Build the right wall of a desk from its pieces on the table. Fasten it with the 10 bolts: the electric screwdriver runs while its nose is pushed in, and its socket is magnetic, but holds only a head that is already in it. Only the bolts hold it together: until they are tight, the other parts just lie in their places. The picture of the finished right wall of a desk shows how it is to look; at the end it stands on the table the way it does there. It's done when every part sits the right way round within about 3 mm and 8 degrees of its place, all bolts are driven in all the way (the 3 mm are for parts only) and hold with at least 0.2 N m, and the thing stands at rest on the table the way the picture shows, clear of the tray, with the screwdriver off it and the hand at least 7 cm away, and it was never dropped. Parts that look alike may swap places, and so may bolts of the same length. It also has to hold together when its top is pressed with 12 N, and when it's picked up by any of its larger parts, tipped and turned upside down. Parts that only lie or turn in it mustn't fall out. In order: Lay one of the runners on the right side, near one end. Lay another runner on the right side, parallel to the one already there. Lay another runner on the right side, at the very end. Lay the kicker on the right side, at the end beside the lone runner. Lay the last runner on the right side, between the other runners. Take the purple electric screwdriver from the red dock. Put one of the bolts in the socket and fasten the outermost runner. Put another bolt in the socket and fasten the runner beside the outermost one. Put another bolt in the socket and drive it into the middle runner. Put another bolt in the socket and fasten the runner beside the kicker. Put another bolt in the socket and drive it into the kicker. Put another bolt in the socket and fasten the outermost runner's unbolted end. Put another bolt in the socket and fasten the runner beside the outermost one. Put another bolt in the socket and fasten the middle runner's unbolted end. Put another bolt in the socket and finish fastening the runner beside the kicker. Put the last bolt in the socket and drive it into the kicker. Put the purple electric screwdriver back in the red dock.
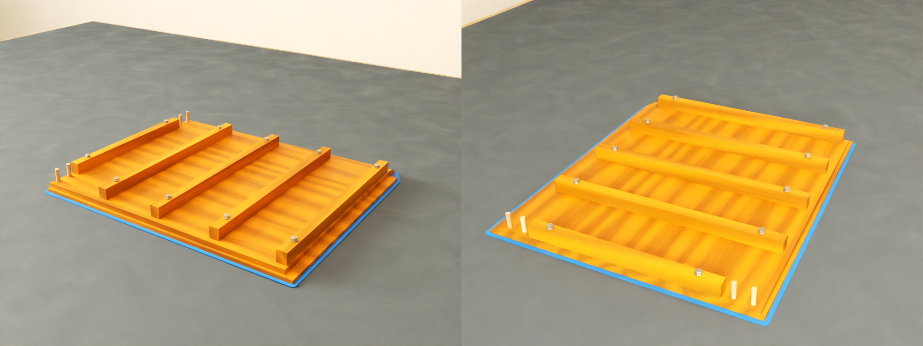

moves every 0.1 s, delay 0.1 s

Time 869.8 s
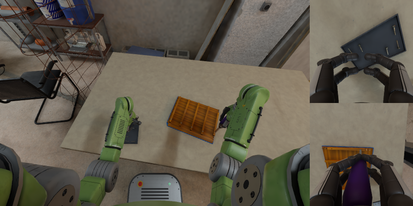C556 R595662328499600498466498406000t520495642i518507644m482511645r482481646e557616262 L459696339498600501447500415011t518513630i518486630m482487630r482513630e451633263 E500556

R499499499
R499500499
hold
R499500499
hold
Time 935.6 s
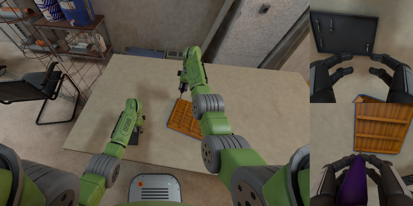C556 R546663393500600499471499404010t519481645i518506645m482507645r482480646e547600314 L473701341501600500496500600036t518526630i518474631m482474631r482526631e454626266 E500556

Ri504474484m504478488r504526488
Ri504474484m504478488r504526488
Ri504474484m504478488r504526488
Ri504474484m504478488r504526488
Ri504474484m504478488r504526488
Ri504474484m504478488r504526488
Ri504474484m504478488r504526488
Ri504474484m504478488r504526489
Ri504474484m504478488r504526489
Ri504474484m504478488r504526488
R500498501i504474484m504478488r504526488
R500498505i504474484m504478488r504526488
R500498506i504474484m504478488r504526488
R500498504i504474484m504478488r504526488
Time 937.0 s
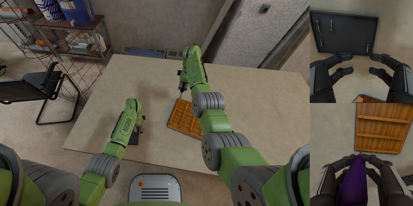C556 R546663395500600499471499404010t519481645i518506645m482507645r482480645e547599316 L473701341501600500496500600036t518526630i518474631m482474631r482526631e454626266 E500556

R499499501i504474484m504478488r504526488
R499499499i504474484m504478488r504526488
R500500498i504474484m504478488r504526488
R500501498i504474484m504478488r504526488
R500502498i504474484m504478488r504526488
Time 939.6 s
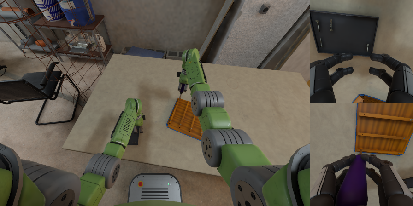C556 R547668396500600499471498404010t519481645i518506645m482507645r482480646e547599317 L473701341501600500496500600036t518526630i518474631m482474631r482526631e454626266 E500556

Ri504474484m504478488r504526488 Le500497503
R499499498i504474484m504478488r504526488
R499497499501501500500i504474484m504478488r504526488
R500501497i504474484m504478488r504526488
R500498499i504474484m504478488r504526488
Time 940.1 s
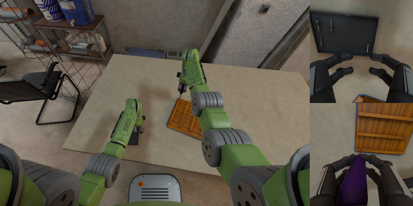C556 R546669395500600499471499404010t519481645i518506645m482507645r482480646e547600317 L473701341501600500496500600036t518526630i518474631m482474631r482526631e454625266 E500556

R500499499i504474484m504478488r504526488
R500500499i504474484m504478488r504525488
Ri504474484m504478488r504526488
R500499498i504474484m504478488r504526488
Ri504474484m504478488r504525489
Ri504474484m504478488r504525489
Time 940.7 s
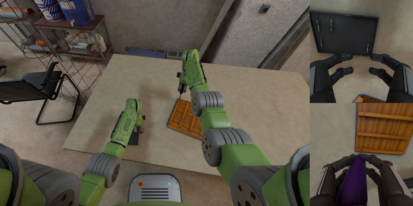C556 R547669396499600499471499404010t519481645i518506645m482507645r482480645e547600317 L473701341501600500496500600036t518526630i518474631m482474631r482526631e454625266 E500556

R500500499i504474484m504478488r504526488
Ri504474484m504478488r504526488
Ri504474484m504478488r504526488
Ri504474484m504478488r504526488
Ri504474484m504478488r504526488
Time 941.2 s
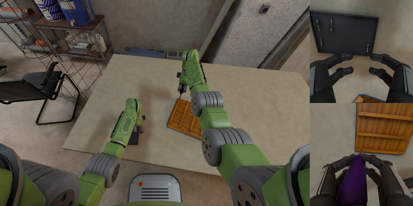C556 R547669396499600499471499404010t519481645i518506645m482507645r482480645e547600318 L473701341501600500496500600036t518526630i518474631m482474631r482526631e454626266 E500556

Ri504474484m504478488r504526488e500506501
Ri504474484m504478488r504526488 Le500500502
Ri504474484m504478488r504525488
Ri504474484m504478488r504525489
Ri504474484m504478488r504526488
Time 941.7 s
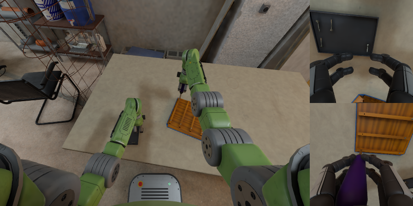C556 R547669396500600499471499404010t519481645i518506645m482507645r482480645e547601318 L473700341501600500496500600036t518526630i518474631m482474631r482526631e454625266 E500556

Ri504474484m504478488r504526488
Ri504474484m504478488r504526488
Ri504474484m504478488r504526489
Ri504474484m504478488r504526489
Ri504474484m504478488r504526488
Ri504474484m504478488r504526488
Ri504474484m504478488r505526488
Ri504474484m504478488r505526489
Ri504474484m504478488r505526489
Ri504474484m504478488r505526488
Ri504474484m504478488r505526488
R500502499i504474484m504478488r505526488
Ri504474484m504478488r505526489
R500502498i504474484m504478488r505526489
R500503498i504474484m504478488r505526488
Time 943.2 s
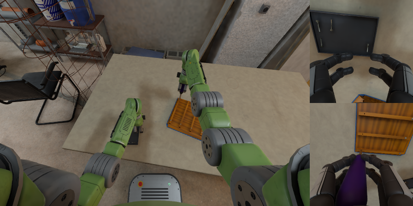C556 R547669396500600499471499404010t519481645i518506645m482507645r482480646e547601318 L473701341501600500496500600036t518526630i518474631m482474631r482526631e454625266 E500556

Ri504474484m504478488r505526488
R500503499i504474484m504478488r505526488
Ri504474484m504478488r505526489
R500503499i504474484m505478488r505526489
R500504498i504474484m505478488r505526488
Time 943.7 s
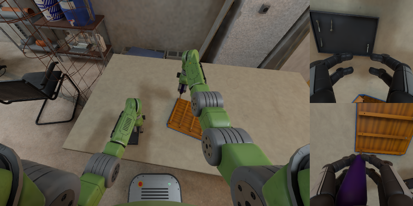C556 R547669396499600499471499404010t519481645i518506645m482507645r482480646e547601318 L473701342501600500496500600036t518526630i518474631m482474631r482526631e454625267 E500556

Ri504474484m505478488r505526488
Ri504474484m505478488r505526488
R500504499i504474484m505478488r505526488
Ri504474484m505478488r505526488
Ri504474484m505478488r505526488
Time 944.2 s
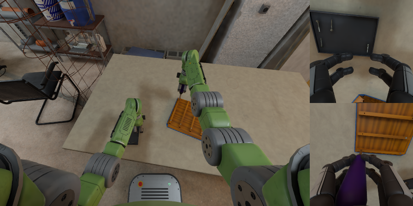C556 R546670396500600499471499404010t519481645i518506645m482507645r482480646e547601318 L473701342501600500496500600036t518526630i518474631m482474631r482526631e454625267 E500556

R500504498i504474484m505478488r505526488
Ri504474484m505478488r505526488
Ri504474484m505478488r505526488
Ri504474484m505478488r505526488
Ri504474484m505478488r505526488
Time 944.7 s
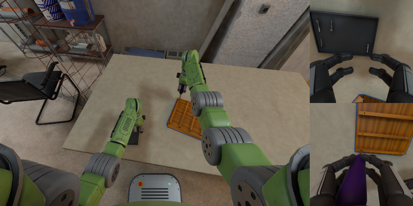C556 R546670396500600499471499404010t519481645i518506645m482507645r482480646e547601318 L473701342501600500496500600036t518526630i518474631m482474631r482526631e454625267 E500556

R501504498i504474484m505478488r505526488
Ri504474484m505478488r505526488
Ri504474484m505478488r505526488
R500504498i504474484m505478488r505526488
Ri504474484m505478488r505526488
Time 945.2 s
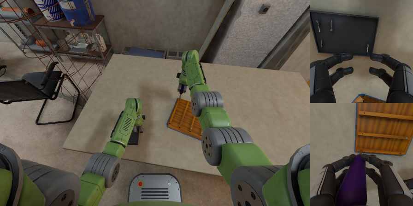C556 R547670396499600499471499404010t519481645i518506645m482507645r482480646e547601318 L473701342501600500496500600036t518526630i518474631m482474631r482526631e454625267 E500556

Ri504474484m505478488r505526488
R500505499i504474484m505478488r505526488
Ri504474484m505478488r505526488
R500504498i504474484m505478488r505526488
Ri504474484m505478488r505526488
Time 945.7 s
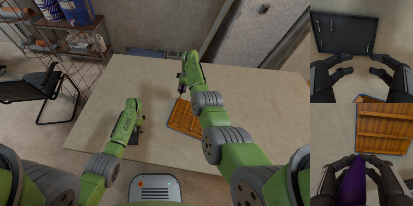C556 R546670397500600499471499404010t519481645i518506645m482507645r482480646e547601319 L473701342501600500496500600036t518526630i518474631m482474631r482526631e454625267 E500556

Ri504474484m505478488r505526488
Ri504474484m505478488r505526488
Ri504474484m505478488r505526488
R501504498i504474484m505478488r505526488
Ri504474484m505478488r505526488
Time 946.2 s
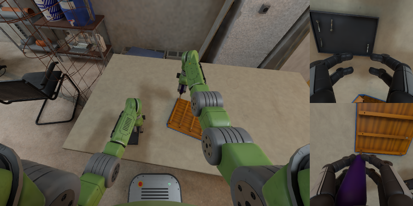C556 R546670396500600499471499404010t519481645i518506645m482507645r482480646e547601318 L473701342501600500496500600036t518526630i518474631m482474631r482526631e454625267 E500556

Ri504474484m505478488r505526488
R500504498i504474484m505478488r505526488
Ri504474484m505478488r505526488
Ri504474485m505478488r505526488
R500504498i504475485m505478488r505526488
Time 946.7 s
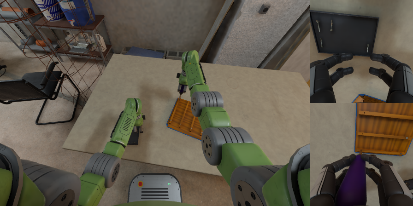C556 R547671396500600499471499404010t519481645i518506645m482507645r482480646e547601318 L473701342501600500496500600036t518526630i518474631m482474631r482526631e454625267 E500556

Ri504475485m505478488r505526488
Ri504475485m505478488r505526488
Ri504474485m505478488r505526488
R500505498i504474485m505478488r505526488
Ri504475485m505478488r505526488
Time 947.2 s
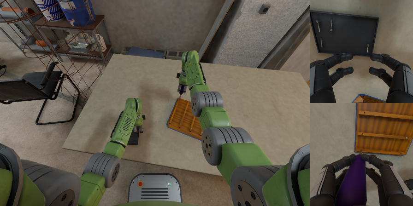C556 R546671396500600499471499404010t519481645i518506645m482507645r482480646e547601318 L473701342501600500496500600036t518526630i518474631m482474631r482526631e454625267 E500556

R500504498i504475485m505478488r505526488
Ri504475485m505478488r505526488
Ri504475485m505478488r505526488
Ri504475485m505478488r505526488
R500504498i504475485m505478488r505526488
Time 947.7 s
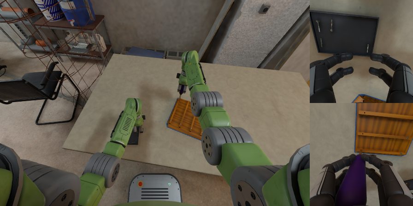C556 R546671396500600499471499404010t519481645i518506645m482507645r482480646e547601318 L473701342501600500496500600036t518526630i518474631m482474631r482526631e454625267 E500556

Ri504475485m505478488r505526488
Ri504475485m505478488r505526488
Ri504475485m505478488r505526488
R501504498i504475485m505478488r505526488
Ri504475485m505478488r505526488
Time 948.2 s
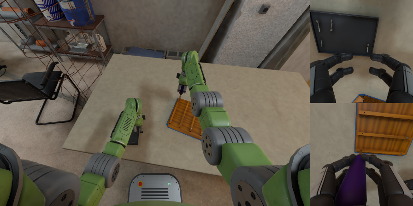C556 R546671396500600499471499404010t519481645i518506645m482507645r482480646e547601318 L473701342501600500496500600036t518526630i518474631m482474631r482526631e454625267 E500556

R500505498i504475485m505478488r505526488
Ri504475485m505478488r505526488
R500504498i504475485m505478488r505526488
Ri504475485m505478488r505526488
Ri504475485m505478488r505526488
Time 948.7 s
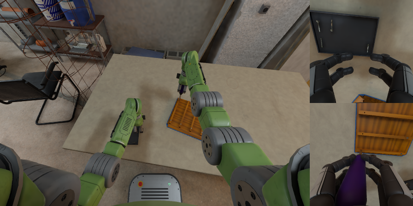C556 R546671396500600499471499404010t519481645i518506645m482507645r482480645e547601319 L473701342501600500496500600036t518526630i518474631m482474631r482526631e454625267 E500556

Ri504475485m505478488r505526488
R500504498i504475485m505478488r505526488
Ri504475485m505478488r505526488
Ri504475485m505478488r505526488
Ri504475485m505478488r505526488
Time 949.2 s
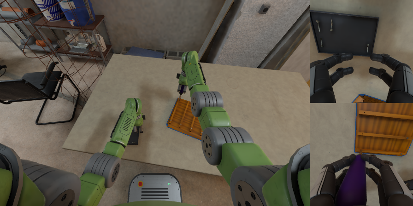C556 R546671396500600499471499404010t519481645i518506645m482507645r482480645e547601319 L473701342501600500496500600036t518526630i518474631m482474631r482526631e454625267 E500556

Ri504475485m505478488r505526488
Ri504475485m505478488r505526488
Ri504475485m505478488r505526488e501506500
Ri504475485m505478488r505526488
Ri505475485m505478488r505526488
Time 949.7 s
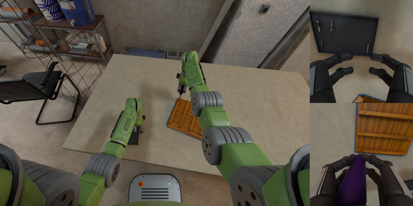C556 R546671396500600499471499404010t519481645i518506645m482507645r482480646e547601319 L473700342501600500496500600036t518526630i518474631m482474631r482526631e454625267 E500556

Ri505475485m505478488r505526488
Ri505475485m505478488r505526488
Ri505475485m505478488r505526488
Ri505475485m505478488r505526488
Ri505475485m505478488r505526488
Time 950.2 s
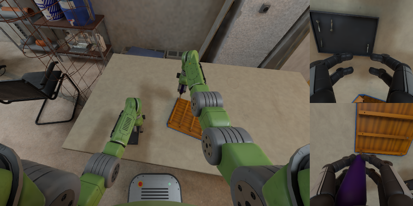C556 R546670396500600499471499404010t519481645i518506645m482507645r482480646e547601318 L473700342501600500496500600036t518526630i518474631m482474631r482526631e454625267 E500556

Ri505475485m505478488r505526488
Ri505475485m505478488r505526488
Ri505475485m505478488r505526488
Ri505475485m505478488r505526488
Ri505475485m505478488r505526488
Ri505475485m505478488r505526488
Ri505475485m505478488r505526488
R500501498i505475485m505478488r505526488
R500496498i505475485m505478488r505526488
R500491499i505475485m505478488r505526488
R500487499i505475485m505478488r505526488
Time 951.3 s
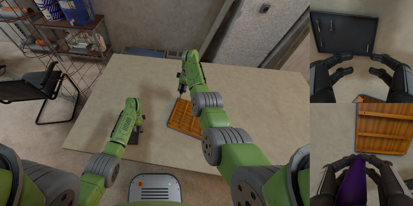C556 R546669396500600499471499404010t519481645i518506645m482507645r482480646e547601318 L473700341501600500496500600036t518526630i518474631m482474631r482526631e454625266 E500556

R500486500i505475485m505478488r505526488
R500490498i505475485m505478487r505526488 L500499498
R500496497i505475485m505478487r505526488
Ri505475485m505478487r505526488
Ri505475485m505478488r505526488
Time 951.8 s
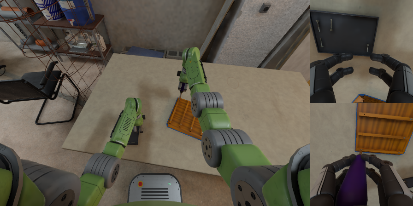C556 R546666396500600499471499404010t519481645i518507645m482507646r482480646e547601317 L473700341501600500496500600036t518526630i518474631m482474631r482526631e454625266 E500556

Ri505475485m505478488r505526488
Ri505475485m505478487r505526488
Ri505475485m505478487r505526488
Ri505475485m505478487r505526488
Ri505475485m505478487r505526488
Ri505475485m505478487r505526488
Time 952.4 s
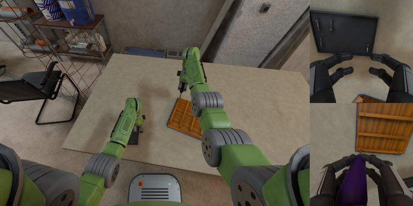C556 R546666396500600499471499404010t519481645i518507645m482507646r482480646e547601317 L473700341501600500496500600036t518526630i518474631m482474631r482526631e454625266 E500556

Ri505475485m505478487r505526488
Ri505475485m505478487r505526488
Ri505475485m505477487r505526488
Ri505475485m505477487r505526488
Ri505475485m505477487r505526488
Ri505475485m505477487r505526488
Ri505475485m505477487r505526488
Ri505475485m505477487r505526488
Ri505475485m505477487r505526488
Ri505475485m505477487r505526488
Ri505475485m505477487r505526488
Ri505475485m505477487r505526488
Ri505475485m505477487r505526488
Ri505475485m505477487r505526488
Ri505475485m505477487r505526488
Ri505475485m505477487r505526488
Ri505475485m505477487r505526488
Ri505475485m505477487r505526488
Ri505475485m505477487r505526488
Ri505475485m505477487r505526488
Ri505475485m505477487r505526488
Ri505475485m505477487r505526488
Ri505475485m505477487r505526488
Ri505475485m505477487r505526488
Ri505475485m505477487r505526488
Ri505475485m505477487r505526488
Ri505475485m505477487r505526488
Ri505475485m505477487r505526488
Ri505475485m505477487r505526488
Ri505475485m505477487r505526488
Ri505475485m505477487r505526488
Ri505475485m505477487r505526488
Ri505475485m505477487r505526488
Ri505475485m505477487r505526488
Ri505475485m505477487r505526488
Ri505475485m505477487r505526488
Ri505475485m505477487r505526488
Ri505475485m505477487r505526488
Ri505475485m505477487r505526488
Ri505475485m505477487r505526488
Ri505475485m505477487r505526488
Ri505475485m505477487r505526488
Ri505475485m505477487r505526488
Ri505475485m505477487r505526488
Ri505475485m505477487r505526488
Ri505475485m505477487r505526488
Ri505475485m505477487r505526488
Ri505475485m505477487r505526488
Ri505475485m505477487r505526488
Ri505475485m505477487r505526488
Ri505475485m505477487r505526488
Ri505475485m505477487r505526488
Ri505475485m505477487r505526488
Ri505475485m505477487r505526488 Lt500498500i500501500m500501500r500499500
Ri505475485m505477487r505526488 L499500499i500503499m500502499r500497499
Ri505475485m505477487r505526488 L498502499500501500500t500496499i500506498m500506498r500494498
Ri505475485m505477487r505526488 L498503500i500506498
Ri505475485m505477487r505526488 L498503500t500497499r500496499
Ri505475485m505477487r505526488 L498505500500501500500t500502501i500498501m500498501r500502501
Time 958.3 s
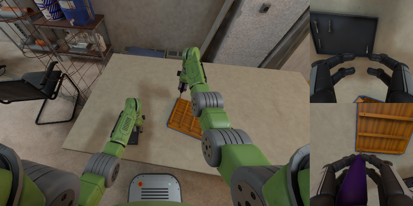C556 R546666396500600499471499404010t519481645i518507645m482507646r482480646e547601317 L472701341501600500497500600026t518522630i518479629m482479629r482521629e454625266 E500556

Ri505475485m505477487r505526488 L498508499m500497502
Ri505475485m505477487r505526488 L498509499
Ri505475485m505477487r505526488 L499509499i500498501
Ri505475485m505477487r505526488 L500508499
Ri505475485m505477487r505526488 L500506499
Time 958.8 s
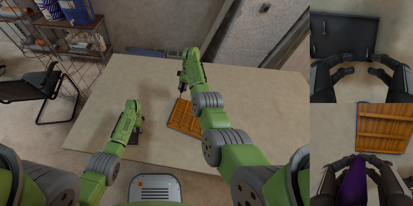C556 R546666396500600499471499404010t519481645i518507645m482507646r482480646e547601317 L472705342501600499497501600031t518524630i518477631m482477631r482523630e454626267 E500556

Ri505475485m505477487r505526488 L500504498
Ri505475485m505477487r505526488
Ri505475485m505477487r505526488 L500502497500500499500
Ri505475485m505477487r505526488 Lt500500503i500501500m500501500r500499501
Ri505475485m505477487r505526488 Lt500494502i500507500m500507500r500494501
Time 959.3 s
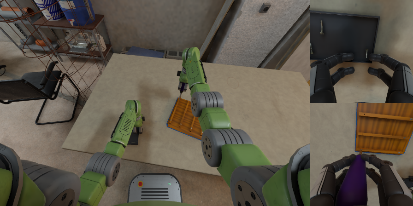C556 R546666396500600499471499404010t519481645i518507645m482507646r482480646e547601317 L472706342501600501497499600030t518523629i518476631m482477631r482523630e454626267 E500556

Ri505475485m505477487r505526488 L500501497t500495502i500505500m500505500r500495501
Ri505475485m505477487r505526488 Lt500499500i500504498m500504498r500497498
Ri505475485m505477487r505526488 Lt500499499i500505497m500505497r500495497
Ri505475484m505477486r505526488 Lt500499499
Ri505475484m505477486r505526488 Lt500498500m500503499
